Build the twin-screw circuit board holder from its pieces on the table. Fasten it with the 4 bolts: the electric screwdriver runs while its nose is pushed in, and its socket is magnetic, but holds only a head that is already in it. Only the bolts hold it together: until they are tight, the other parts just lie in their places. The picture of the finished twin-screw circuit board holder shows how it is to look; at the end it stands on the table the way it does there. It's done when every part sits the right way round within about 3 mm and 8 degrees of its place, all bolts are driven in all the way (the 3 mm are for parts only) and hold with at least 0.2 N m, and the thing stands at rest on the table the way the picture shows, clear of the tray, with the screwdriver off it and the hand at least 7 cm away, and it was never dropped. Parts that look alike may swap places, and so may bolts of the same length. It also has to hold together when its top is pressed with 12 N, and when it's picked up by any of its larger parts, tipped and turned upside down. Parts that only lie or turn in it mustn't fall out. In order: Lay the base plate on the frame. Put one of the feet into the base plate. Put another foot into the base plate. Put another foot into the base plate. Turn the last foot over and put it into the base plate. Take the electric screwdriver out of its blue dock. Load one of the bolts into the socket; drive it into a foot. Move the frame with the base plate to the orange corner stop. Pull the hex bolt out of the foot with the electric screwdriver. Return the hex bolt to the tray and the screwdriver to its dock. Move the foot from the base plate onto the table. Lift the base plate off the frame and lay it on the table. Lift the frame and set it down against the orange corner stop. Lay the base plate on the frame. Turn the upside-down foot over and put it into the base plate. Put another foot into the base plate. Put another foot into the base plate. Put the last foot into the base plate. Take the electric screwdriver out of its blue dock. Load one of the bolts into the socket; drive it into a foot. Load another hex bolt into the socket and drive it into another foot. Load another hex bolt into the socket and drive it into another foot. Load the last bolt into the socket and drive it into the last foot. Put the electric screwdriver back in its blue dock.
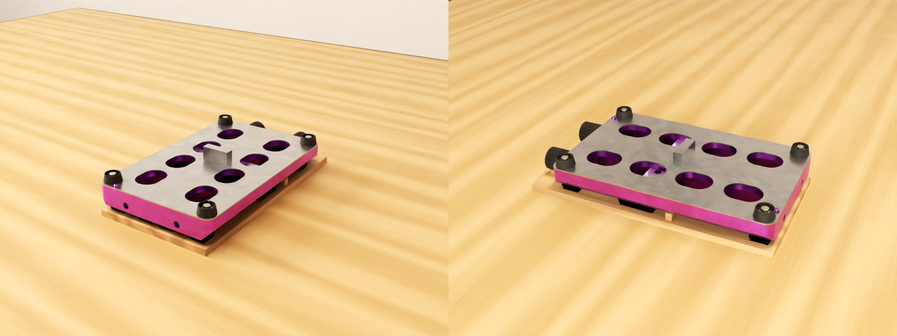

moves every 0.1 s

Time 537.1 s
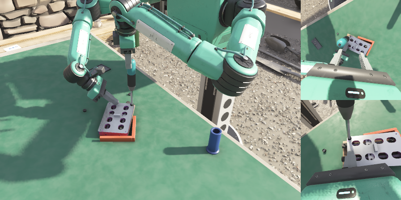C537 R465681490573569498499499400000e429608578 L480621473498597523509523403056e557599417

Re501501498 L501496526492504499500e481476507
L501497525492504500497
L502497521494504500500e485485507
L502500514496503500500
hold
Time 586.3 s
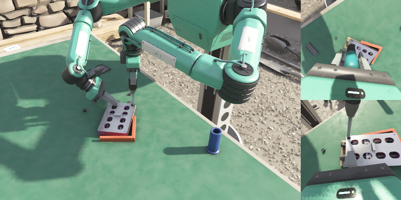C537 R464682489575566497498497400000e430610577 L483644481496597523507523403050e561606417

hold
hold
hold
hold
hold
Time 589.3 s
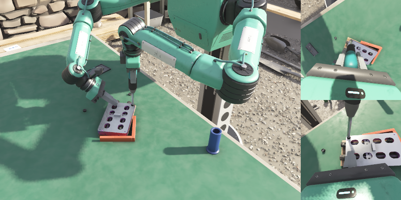C537 R464682489575566497498497400000e430610577 L484644481497597523507523403033e561606417

hold
L499500500
hold
hold
hold
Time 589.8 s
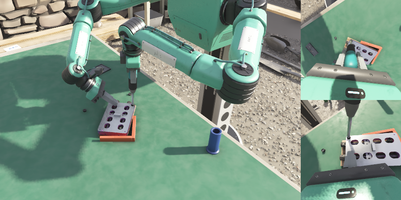C537 R464682489575566497498497400000e430610577 L484644481497597523507523403033e561606417

hold
hold
L500500498502499501500
L500500496503499501500
L499501495503500501500
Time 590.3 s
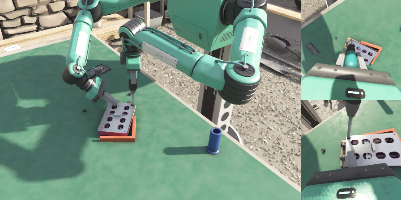C537 R464682489575566497498497400000e430610577 L484644480496597525508525404033e562607416

L499502495503500501500
L498502494504500501500
L498503493504500501500
hold
L499502497501499501500
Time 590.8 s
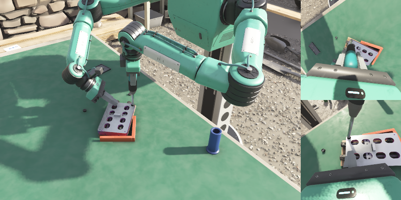C537 R464682489574567497498497400000e430610577 L483645478496596529507529405033e564608416

hold
hold
hold
L499503498
L499502498
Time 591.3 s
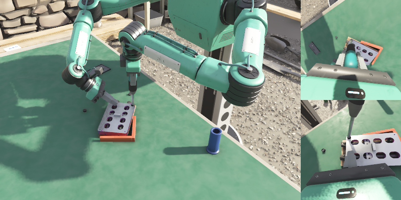C537 R464682490575566497498497400000e430610577 L483645478495596529507529405033e565608416

hold
hold
hold
hold
hold
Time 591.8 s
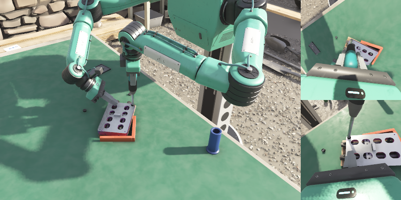C537 R464682490575567497498497400000e430610577 L483645478495596529507530405034e565608416

hold
hold
hold
hold
hold
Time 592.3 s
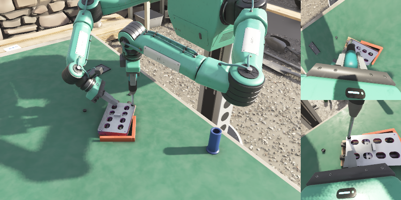C537 R464682489575566497498497400000e430610577 L483645478496596529507529405033e565608416

hold
hold
hold
hold
hold
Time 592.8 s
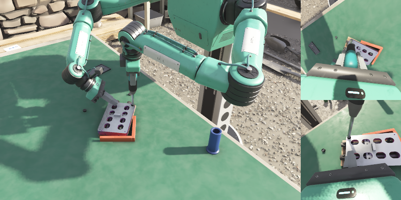C537 R464682490575566497498497400000e430610577 L483645478496596529507529405033e564608416

hold
hold
hold
L499503498
L499502498
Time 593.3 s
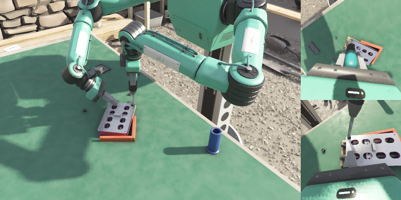C537 R464682490575566497498497400000e430610577 L483645478495596529507529405033e564608416

hold
L500501498
hold
hold
hold
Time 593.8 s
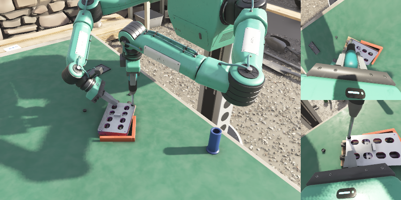C537 R464682490575566497498497400000e430610577 L483644478495596529507529405033e565608416

hold
hold
hold
hold
hold
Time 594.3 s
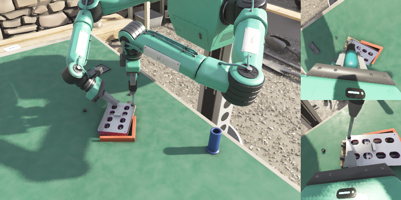C537 R464682490575567497498497400000e430610577 L483644478495596529507529405033e564608416

L500503497502500500500
L500504496502499500500
L500504495503500501500
L501503493504500501500
L501504493505500500500
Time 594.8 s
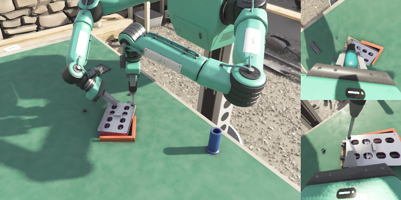C537 R464682490575567497498497400000e430610577 L483645477495595531506532405033e566609415

L501504492505499500500
L501504492505499500500
hold
hold
hold
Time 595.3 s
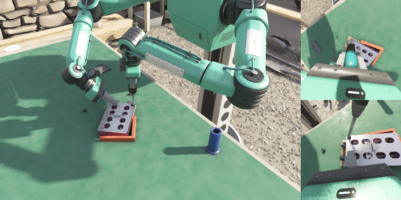C537 R464682489575566497498497400000e430610577 L483645475495593536507536407032e568610415

L501502498501500500500
hold
hold
hold
hold
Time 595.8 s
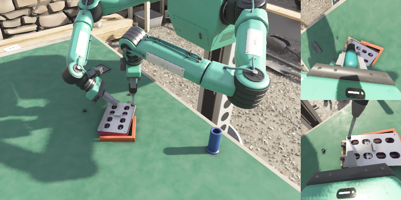C537 R464682490575566497498497400000e430610577 L484645476495593535507535407033e568610415

hold
hold
L500503497
L500502497
hold
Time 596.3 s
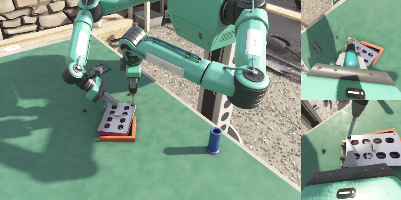C537 R464682490575566497498497400000e430610577 L484645475494594535507535407033e568610415

hold
hold
hold
hold
L500503498
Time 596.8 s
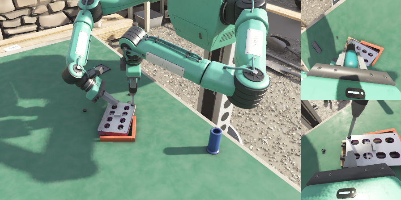C537 R464682490575566497498497400000e430610577 L484645475495593535507536407033e568610415

L500502497
hold
hold
L500502497
hold
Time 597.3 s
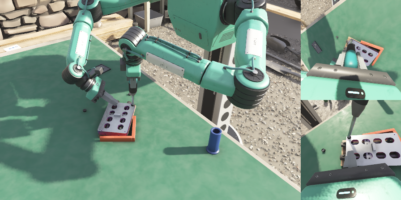C537 R464682490575566497498497400000e430610577 L484645475495593535507536407033e568610415

hold
hold
hold
L500503497
L500502497
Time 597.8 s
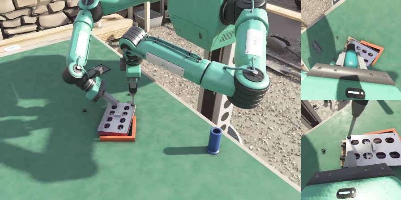C537 R464682490575566497498497400000e430610577 L483645475494593535507536407033e568610415

hold
hold
hold
hold
hold
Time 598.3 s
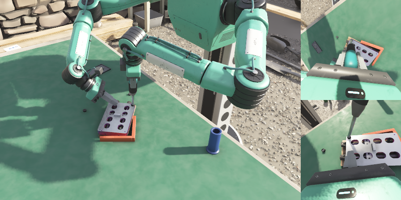C537 R464682490575566497498497400000e430610577 L483645475495593535507536407033e568610415

hold
hold
L500503498
L500502497
hold
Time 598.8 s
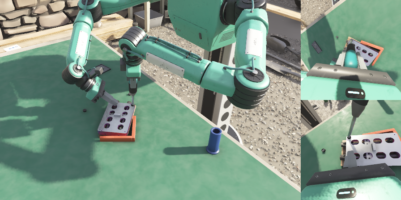C537 R464682490575566497498497400000e430610577 L484645475495593536507536407033e568610415

hold
hold
hold
hold
L500503497
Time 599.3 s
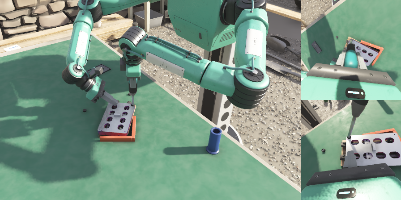C537 R464682490575566497498497400000e430610577 L483645475495593535507535407033e568610415

L500503494504500500500
L501503493504500500500
L501505493505500501500
L501504493505499501500
L501504493505499500500
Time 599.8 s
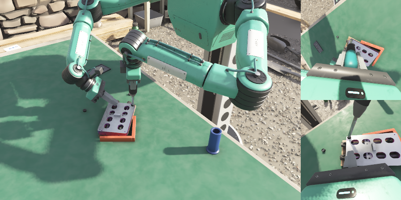C537 R464682490575566497498497400000e430610577 L483646474494592539506540408032e570611415

L501504494
L502504494504500500500
L502504495
L501503495
hold
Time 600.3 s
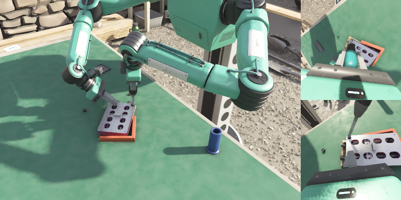C537 R464682490575566497498497400000e430610577 L484646473494591541506541409033e571612415

hold
L502504496
L502503496
hold
hold
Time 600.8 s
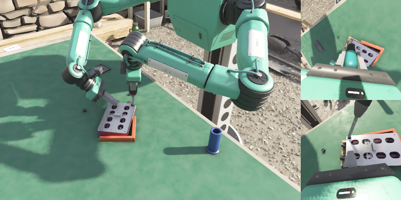C537 R464682490575566497498497400000e430610577 L484646473494591540506541409033e571612414

hold
hold
hold
hold
L501504496
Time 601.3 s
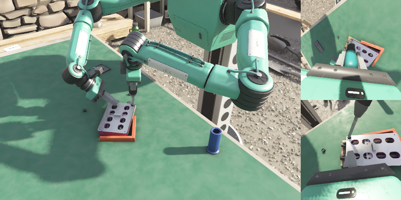C537 R464682490575566497498497400000e430610577 L484646473494591541506541409033e571612414

L501503496
hold
hold
L501504496
L501503496
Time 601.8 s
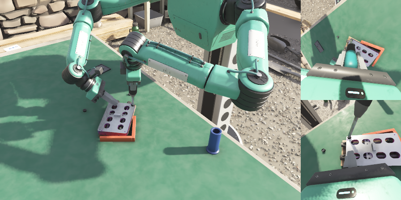C537 R464682490575566497498497400000e430610577 L484646473494591541506542409033e571612415

hold
hold
hold
hold
hold
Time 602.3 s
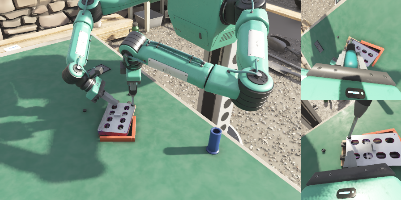C537 R464682490575566497498497400000e430610577 L484646473494591541506541409033e571612414

hold
hold
hold
L502504496
L502503496
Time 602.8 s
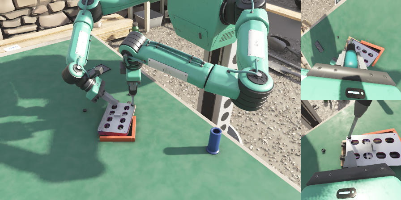C537 R464682490575566497498497400000e430610577 L484646473494591541506541409033e571612415

hold
hold
hold
hold
hold
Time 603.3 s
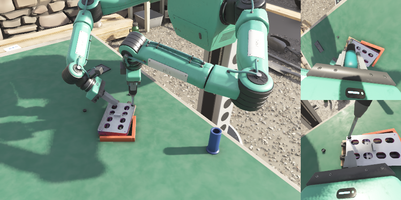C537 R464682490575566497498497400000e430610577 L484646473494591541506541409033e571612415

hold
L501503496
L501502496
hold
hold
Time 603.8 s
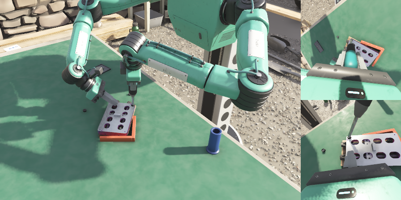C537 R464682490575566497498497400000e430610577 L484646473494591541506541409033e571612415

L501503496
L501502495
L501503494504500500500
L501504492505500500500
L501505491506499500500
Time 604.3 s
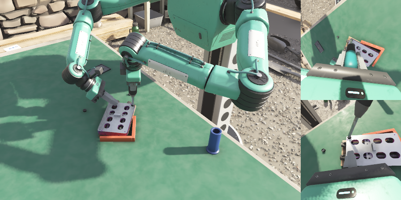C537 R464682490575566497498497400000e430610577 L483646473494590542506542410033e572612415

L501505491506499500500
L501506491506500500500
L501506491507500500500
hold
L502506494
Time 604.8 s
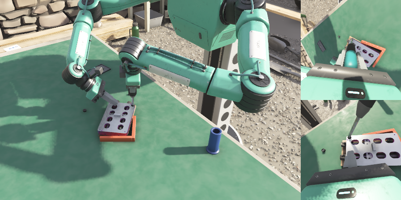C537 R464682490575566497498497400000e430610577 L483647471493588547505547412033e573614415

L502504494
L502504494
hold
hold
hold
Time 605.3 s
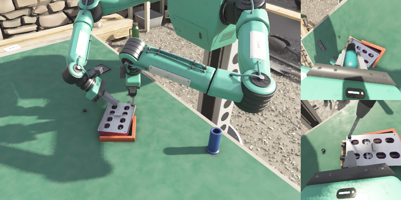C537 R464682490575566497498497400000e430610577 L483647471493588547505547412034e573614414

hold
hold
hold
hold
hold
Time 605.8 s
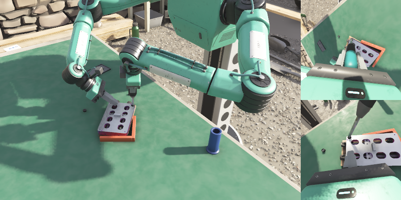C537 R464682490575566497498497400000e430610577 L483647471493588546505546412032e573614414

hold
hold
hold
hold
hold
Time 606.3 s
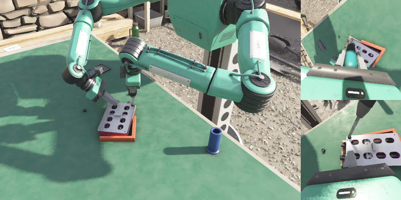C537 R464682490575566497498497400000e430610577 L483647471493588546505547412033e573614414

hold
hold
hold
hold
hold
